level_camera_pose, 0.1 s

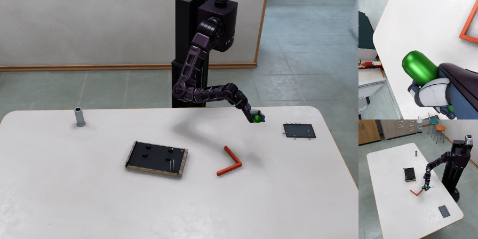R 400 1110 1276, 100 7 -6, -9 83 -55, 0, tips 30 55 85, 17 30 58, 5 29 59, -7 26 55, -18 25 53. Base. Camera 1328, 0 66 75, 100 -1 0
R600778569600507494491583445000t500500500i500500500m500500500r500500500l500500500 B500500500

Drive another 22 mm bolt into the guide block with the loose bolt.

R613782571599511493486585449000t498505497i501508486m499509488r498511492l500509486
